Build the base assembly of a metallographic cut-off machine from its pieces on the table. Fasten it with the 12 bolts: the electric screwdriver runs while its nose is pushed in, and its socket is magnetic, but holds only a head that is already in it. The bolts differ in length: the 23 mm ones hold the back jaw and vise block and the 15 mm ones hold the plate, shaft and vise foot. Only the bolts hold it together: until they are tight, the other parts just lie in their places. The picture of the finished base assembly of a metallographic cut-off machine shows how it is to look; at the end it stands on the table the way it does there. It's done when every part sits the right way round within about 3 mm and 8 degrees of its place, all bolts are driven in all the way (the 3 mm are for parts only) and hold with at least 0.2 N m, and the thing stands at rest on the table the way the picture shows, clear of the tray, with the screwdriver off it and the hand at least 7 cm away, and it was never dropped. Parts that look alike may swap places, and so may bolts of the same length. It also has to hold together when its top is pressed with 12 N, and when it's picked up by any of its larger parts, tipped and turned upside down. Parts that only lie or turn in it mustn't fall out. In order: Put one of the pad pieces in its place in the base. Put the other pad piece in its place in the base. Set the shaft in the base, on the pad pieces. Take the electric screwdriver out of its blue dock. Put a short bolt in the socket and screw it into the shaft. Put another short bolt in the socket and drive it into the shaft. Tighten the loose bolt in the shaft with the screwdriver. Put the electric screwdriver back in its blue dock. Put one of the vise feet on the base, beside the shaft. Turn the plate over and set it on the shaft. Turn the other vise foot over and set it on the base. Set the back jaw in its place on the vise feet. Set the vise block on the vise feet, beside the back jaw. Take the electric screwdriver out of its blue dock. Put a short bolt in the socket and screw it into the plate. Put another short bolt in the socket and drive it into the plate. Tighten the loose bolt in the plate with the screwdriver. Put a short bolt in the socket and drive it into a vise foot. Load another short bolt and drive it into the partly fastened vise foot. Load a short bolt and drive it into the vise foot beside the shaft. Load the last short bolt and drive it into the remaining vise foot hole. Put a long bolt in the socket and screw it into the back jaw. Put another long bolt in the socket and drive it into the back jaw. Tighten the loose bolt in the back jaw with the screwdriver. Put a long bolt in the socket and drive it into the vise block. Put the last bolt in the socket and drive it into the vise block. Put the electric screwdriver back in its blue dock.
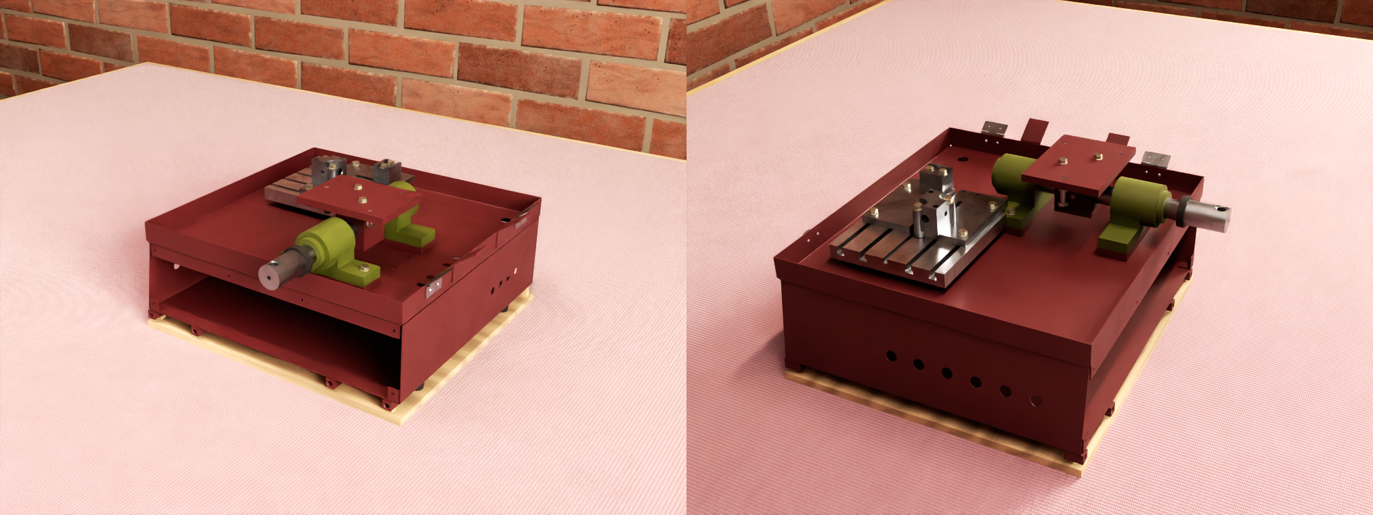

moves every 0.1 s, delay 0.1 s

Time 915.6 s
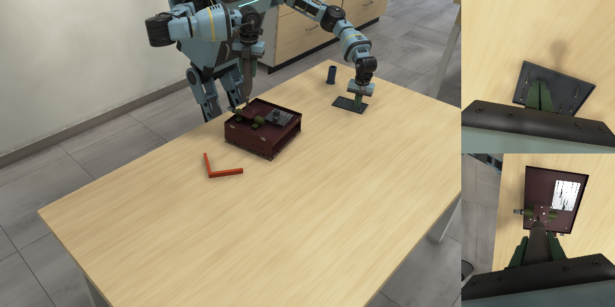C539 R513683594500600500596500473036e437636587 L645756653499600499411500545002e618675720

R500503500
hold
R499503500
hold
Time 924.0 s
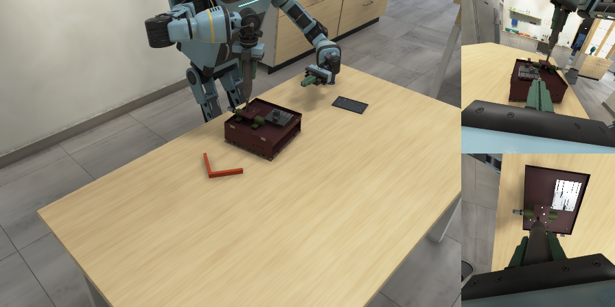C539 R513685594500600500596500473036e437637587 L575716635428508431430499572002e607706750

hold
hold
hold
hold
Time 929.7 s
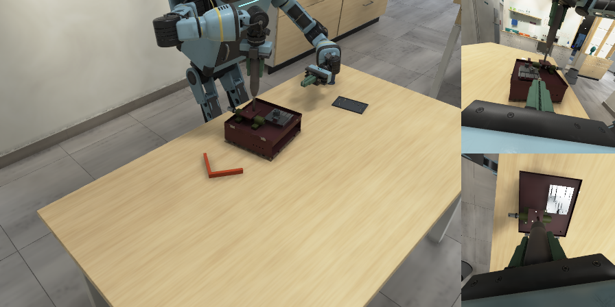C539 R520684595500600499596500473036e444636585 L575716635428508431430499572002e607706750

R500500500
hold
R500499500
hold
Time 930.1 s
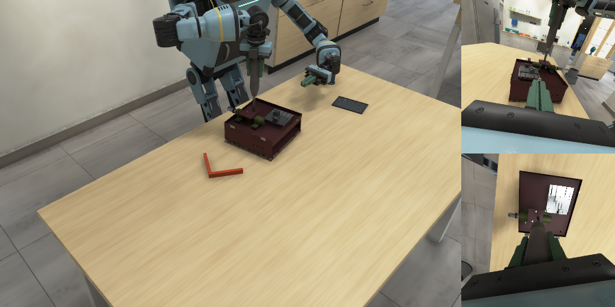C539 R520684595500600499596500473036e444636585 L575716635428508431430499572002e607706750

hold
hold
hold
hold
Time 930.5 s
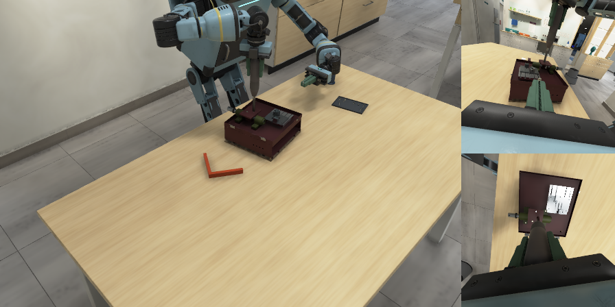C539 R520684595500600499596500473036e444636585 L575716635428508431430499572002e607706750

hold
hold
hold
hold
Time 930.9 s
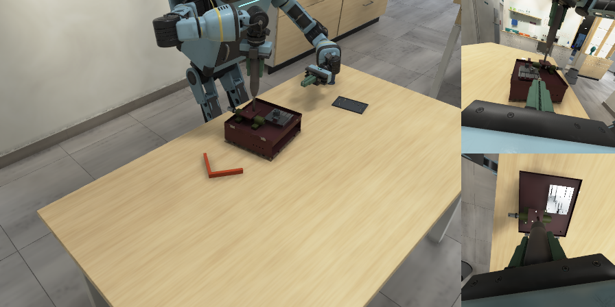C539 R520684595500600499596500473036e444636585 L575716635428508431430499572002e607706750

hold
hold
hold
hold
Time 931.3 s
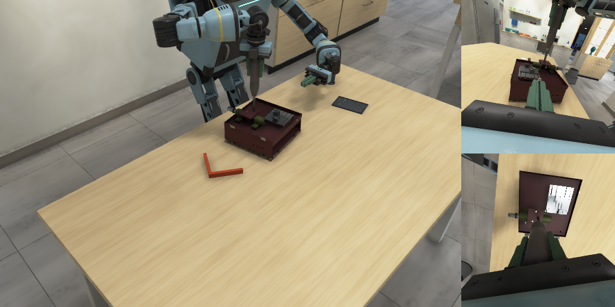C539 R520684595500600499596500473036e444636585 L575716635428508431430499572002e607706750

hold
hold
R501500500
R500503500
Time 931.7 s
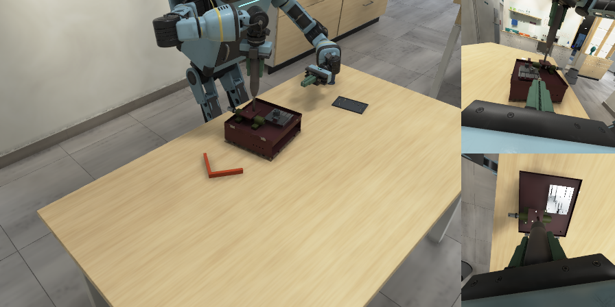C539 R520684595500600499596500473036e444636585 L575716635428508431430499572002e607706750

R500504500
hold
hold
hold
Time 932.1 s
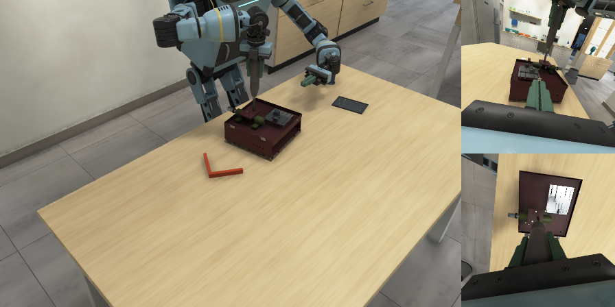C539 R520684595500600499596500473036e444636585 L575716635428508431430499572002e607706750

hold
R500503500
hold
hold
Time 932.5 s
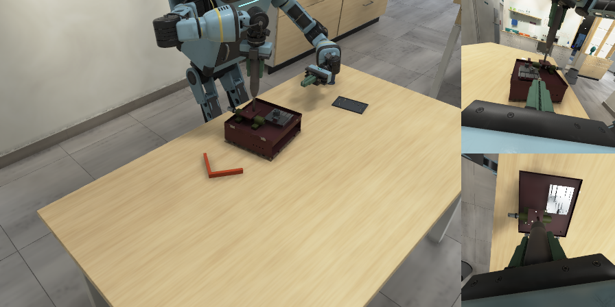C539 R520684595500600500596500473036e444637585 L575716635428508431430499572002e607706750

hold
hold
hold
hold
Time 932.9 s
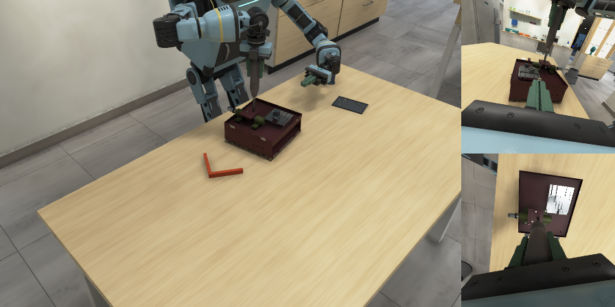C539 R520684595500600500596500473036e444637585 L575716635428508431430499572002e607706750

hold
hold
hold
hold
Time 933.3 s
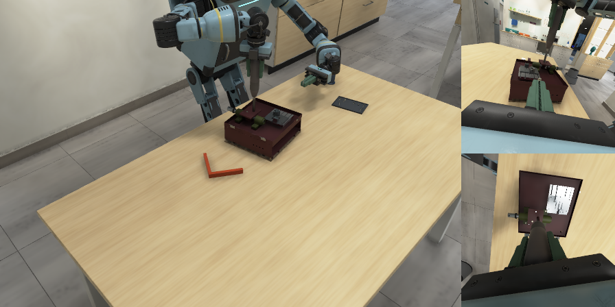C539 R520684595500600500596500473036e444637585 L575716635428508431430499572002e607706750

hold
hold
R500502500e499498501
R500503500 Le502498501
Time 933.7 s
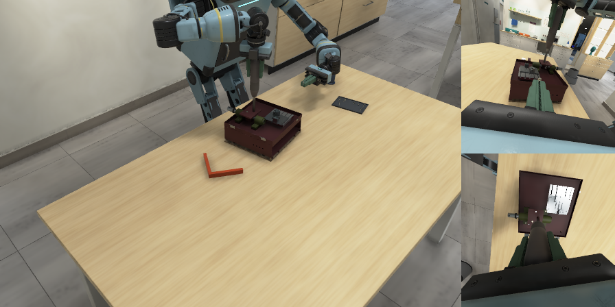C539 R520684595500600500596500473036e444637585 L575716635428508431430499572002e607706750

Re499499500
R500503501
R500501501
R500503500
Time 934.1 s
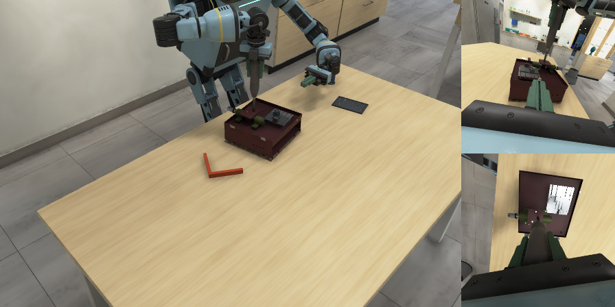C539 R520684595500600499596500473036e444636586 L575716635428508431430499572002e608705750

hold
hold
hold
R499503500
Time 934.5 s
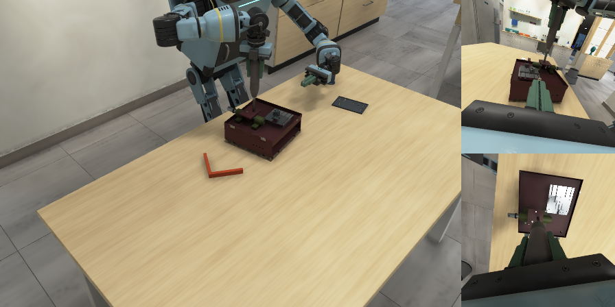C539 R520685595500600499596500474036e444636586 L575716635428508431430499572002e608705750

hold
R500503501
hold
hold
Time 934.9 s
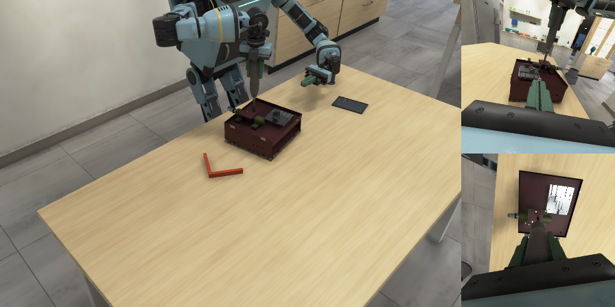C539 R520685595500600499596499473036e444636586 L575716635428508431430499572002e608705750

hold
hold
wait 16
R500502500
R500495500
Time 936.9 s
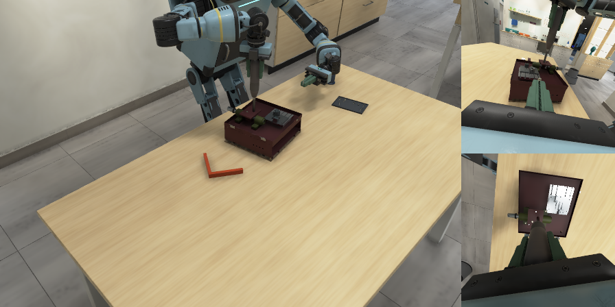C539 R520685595500600499596500473036e444636586 L575716635428508431430499572002e608705750

R502486501
R513483509
R527481521
R537486528e541485499
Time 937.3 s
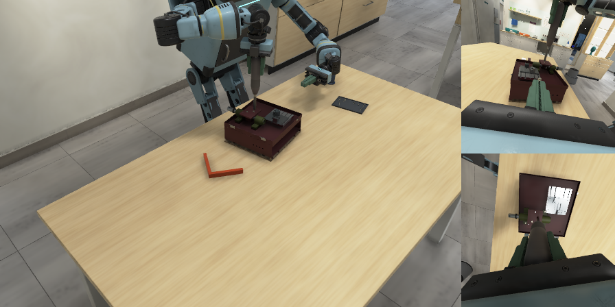C539 R522681596500600500596500473036e446634585 L575716635428508431430500572002e608705750

R541488532
R541489532
R540488531
R539489530e545487511
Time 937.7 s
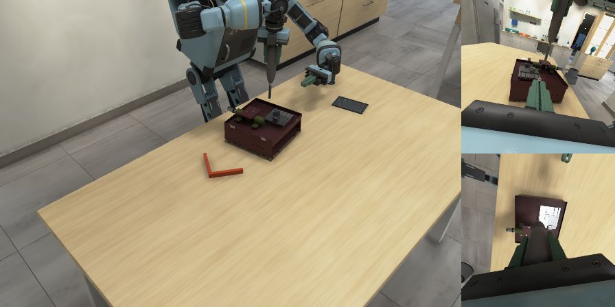C539 R539676609500600500596500473036e466629586 L575716635428508431430499572002e608705750

R538489531
R538490530
R538493529
R536492527
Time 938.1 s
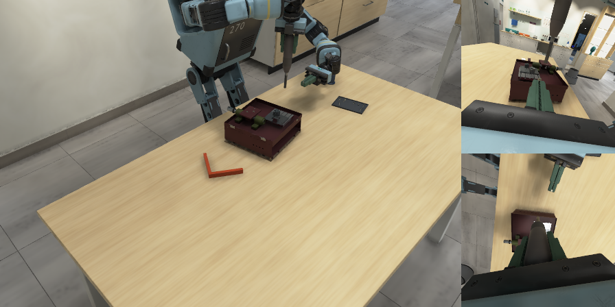C539 R556671622500600500596500473036e486624592 L575716635428508431431499572002e607705750

R534492525e535492520
R526493520 Le501502501
R518493514
R512490509
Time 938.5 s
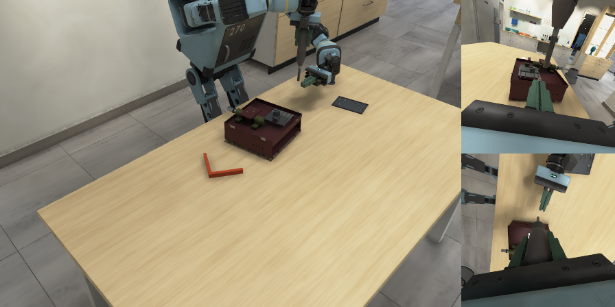C539 R570670633499600500596501473036e501622600 L575717636428508431430499572002e608706751

R507500505
R505498504
R504496504 L500499500
R502497503
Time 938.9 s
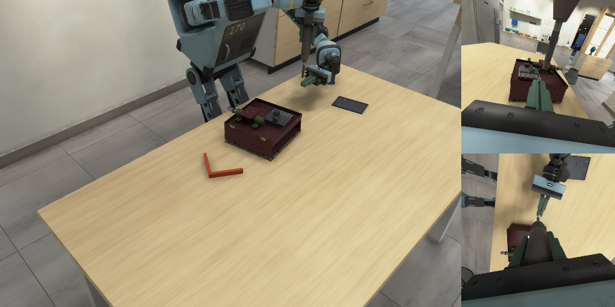C539 R574667636500600500596500473036e505620603 L575716635428508431430499572002e608705750

hold
hold
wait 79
R500499500
R501500499
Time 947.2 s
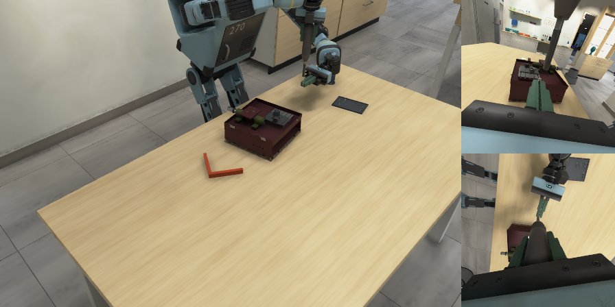C539 R575667637500600500596500473036e505620604 L575716635428508431430499572002e608705750

R501502498
R501505498
R500506498
R500506498
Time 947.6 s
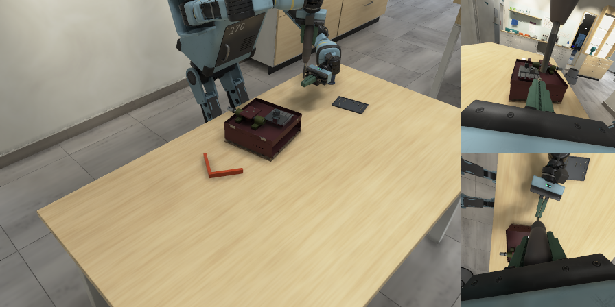C539 R575669636500600500596500473036e505621603 L575716635428508431430499572002e608705750

R500505498
R500504499
R500503500
R500503501
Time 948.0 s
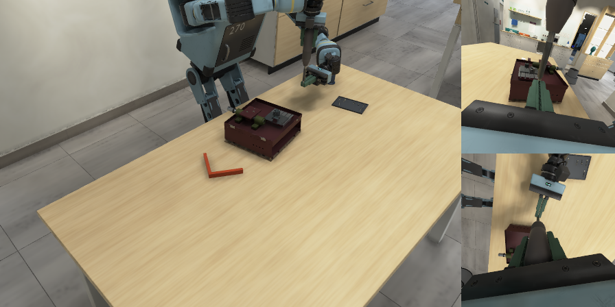C539 R575672635500600500596500473036e505622603 L575716635428508431430499572002e608705750

R500504501
R500505501 L500499500
R499507501
hold
